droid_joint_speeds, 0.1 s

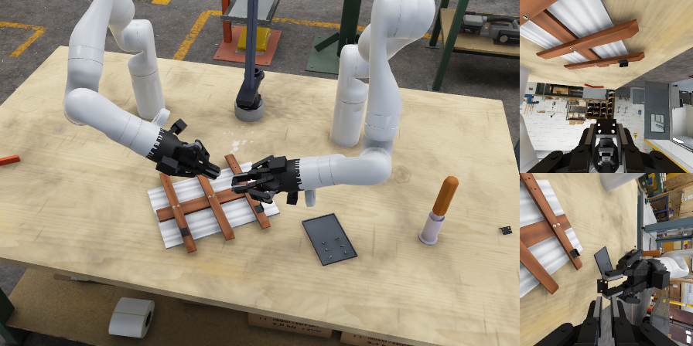R joints 15 40 5 91 -65 69 -150, 512 26 228, -15 80 -57, -1 58 81, 11. L joints -11 46 -2 113 -79 73 -28, 499 105 191, 9 -94 -31, 99 12 -8, 26. Camera 1254 307 1014, -69 -15 -71, -21 98 0

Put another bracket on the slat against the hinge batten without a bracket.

[0.02, 0.02, 0.01, -0.04, 0.02, 0.02, -0.08, 0.88, 0.00, 0.00, 0.00, 0.00, 0.00, 0.00, 0.00, 1.00]
